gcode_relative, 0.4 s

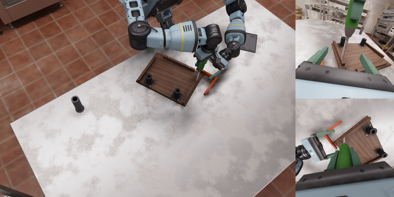R 532 -148 954, -5 1 -100, 1 -100 -1, 33. L 531 -106 854, 1 -98 -18, -100 -1 0, 100. Base. Camera 998 -805 1961, -39 28 -88, 57 82 1

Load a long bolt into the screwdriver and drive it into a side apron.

T1 G91 G1 X-0.5 Y-1.1 Z-5.9 A0.0 B0.0 C0.0 S0.0
